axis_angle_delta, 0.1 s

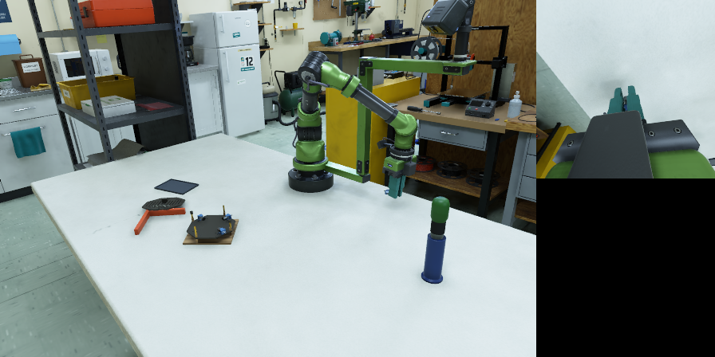R -27 345 63, 0 -9 -100, 100 -7 0, 11. Camera 946 965 590, -56 -73 -38, -77 63 -6

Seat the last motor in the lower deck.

position: 3.9 0.6 2.5; rotation: 0.02 -0.07 -1.00 10.0; gripper: 0.0
